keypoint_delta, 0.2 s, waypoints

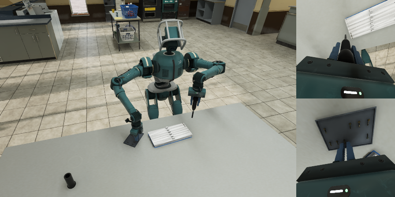R -83 973 889, 0 100 0, 38 0 93, 8. L 329 734 996, 0 100 0, -97 0 24, 35. Base. Camera 999, 0 57 82, 100 0 0

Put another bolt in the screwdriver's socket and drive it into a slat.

R500509500498500495502500504 L500499500533500492466500509 B500500500
